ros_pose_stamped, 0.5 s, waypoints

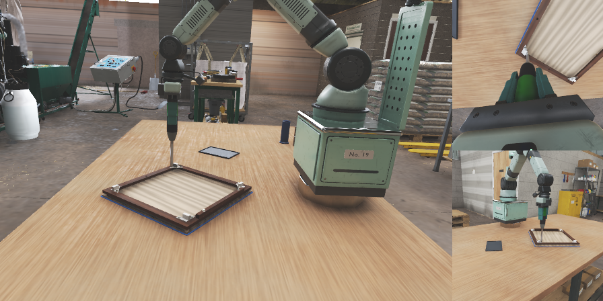R 508 -129 188, 1 1 -100, -9 100 1, 35. Camera 373 879 396, -4 -96 -29, -100 3 5
pose: {position: {x: 0.5076, y: -0.1292, z: 0.1877}, orientation: {x: -0.044, y: 0.999, z: 0.004, w: 0.004}}
gripper: {position: 0.0350}

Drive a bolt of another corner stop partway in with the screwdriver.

pose: {position: {x: 0.5071, y: -0.1297, z: 0.1873}, orientation: {x: -0.044, y: 0.999, z: 0.000, w: 0.000}}
gripper: {position: 0.0251}
